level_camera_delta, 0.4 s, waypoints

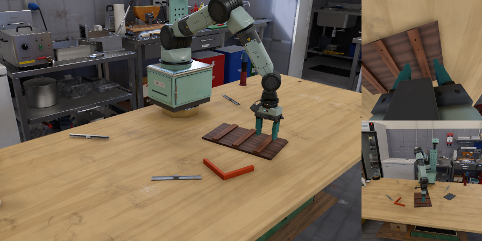R 349 594 1239, 1 100 -3, 75 -3 -66, 60. Camera 647, 0 40 92, 100 0 0

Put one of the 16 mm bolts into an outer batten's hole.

R500480540485550486510
